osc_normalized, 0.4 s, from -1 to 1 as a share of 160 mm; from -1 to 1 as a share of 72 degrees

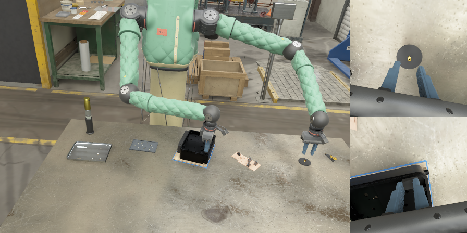R 740 264 90, -1 1 -100, 97 -25 -1, 18. L 683 819 68, 1 0 -100, 0 -100 0, 34. Base. Camera 2036 102 1041, -86 -1 -51, -4 100 5

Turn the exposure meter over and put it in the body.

[0.010, -0.017, -0.065, 0.003, 0.000, -0.005, 1.00, -0.003, 0.000, 0.003, 0.000, 0.000, 0.000, 0.39, 0.000, 0.000, 0.000]
